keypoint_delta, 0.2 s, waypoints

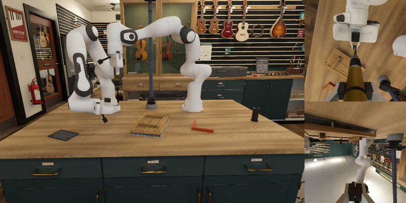R -232 323 1068, 92 17 36, -36 0 93, 2. L -222 104 1075, -1 100 0, -42 0 91, 31. Camera 463, 0 26 97, 100 1 0

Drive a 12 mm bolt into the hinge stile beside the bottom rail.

R500500500498500504502500496 L501508497513500471487500527
